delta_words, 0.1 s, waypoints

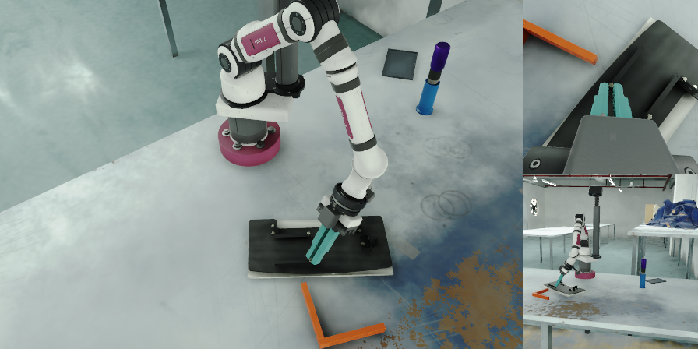R 64 817 468, -41 86 -30, -57 1 82, 6. Camera 857, -5 76 65, 100 6 0

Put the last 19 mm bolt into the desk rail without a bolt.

R right 0 ccw 1 tipright 1 close 6
